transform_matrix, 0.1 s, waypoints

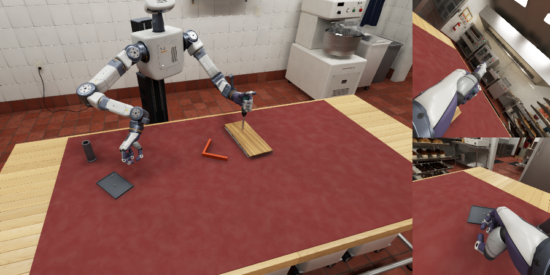R 551 -562 67, 48 -6 -87, -10 -99 1, 2, tips 17 35 107, 18 60 108, 6 43 74, -10 40 66, -21 39 59. L 741 -24 224, 53 -85 3, -84 -53 -5, 0, tips 66 -95 79, 22 -45 77, 5 -42 76, -11 -40 75, -29 -46 77. Base. Camera 1376 -936 833, -57 57 -59, 71 70 0
right matrix: 0.869 -0.103 0.484 0.551 -0.086 -0.995 -0.058 -0.562 0.488 0.009 -0.873 0.067; gripper: 0.002; thumb: 0.017 0.035 0.107; index: 0.018 0.060 0.108; middle: 0.006 0.043 0.074; ring: -0.010 0.040 0.066; little: -0.021 0.039 0.059
left matrix: -0.063 -0.844 0.533 0.741 0.000 -0.534 -0.846 -0.024 0.998 -0.054 0.033 0.224; gripper: 0.000; thumb: 0.066 -0.095 0.079; index: 0.022 -0.045 0.077; middle: 0.005 -0.042 0.076; ring: -0.011 -0.040 0.075; little: -0.029 -0.046 0.077
base: 0.000 0.000 0.000

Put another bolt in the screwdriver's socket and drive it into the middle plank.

right matrix: 0.880 -0.193 0.434 0.547 -0.167 -0.981 -0.099 -0.588 0.445 0.014 -0.895 0.066; ring: -0.009 0.040 0.065
left matrix: -0.064 -0.837 0.543 0.741 -0.002 -0.544 -0.839 -0.024 0.998 -0.055 0.033 0.225; thumb: 0.064 -0.096 0.080; index: 0.022 -0.046 0.074; middle: 0.005 -0.043 0.073; ring: -0.011 -0.041 0.072; little: -0.029 -0.045 0.076
base: 0.000 -0.001 0.000
